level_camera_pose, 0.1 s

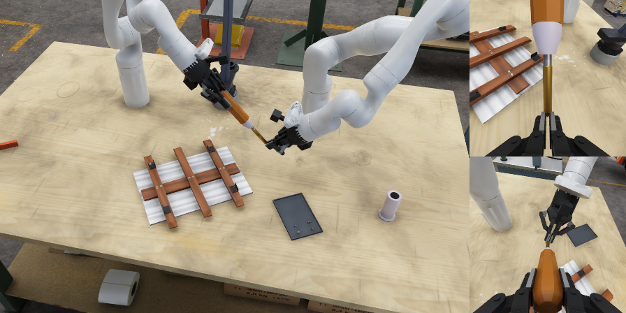R -26 766 992, 64 75 -16, -13 -10 -99, 30. L 120 904 951, -57 73 37, 40 -14 91, 4. Camera 1014, 0 71 70, 100 0 0
R493691498564575484487490401030 L530726488443573537540486591004

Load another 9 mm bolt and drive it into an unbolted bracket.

R493691498565575484487490401000 L530726488443573537540486591017
